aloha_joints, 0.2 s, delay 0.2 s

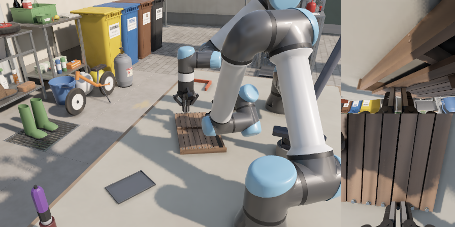R joints 17 15 119 135 90 -105, 487 -144 816, -1 0 -100, 84 54 -1, 5. L joints 55 35 126 205 108 18, 360 -106 811, 64 -37 -68, 50 87 0, 8. Camera 72 1046 1454, 34 -82 -47, -93 -38 -2
[0.955, 0.604, 2.202, 3.583, 1.886, 0.308, 0.09, 0.304, 0.270, 2.084, 2.349, 1.565, -1.834, 0.06]

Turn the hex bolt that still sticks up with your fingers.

[0.950, 0.629, 2.196, 3.575, 1.874, 0.308, 0.10, 0.304, 0.270, 2.083, 2.349, 1.574, -1.832, 0.00]
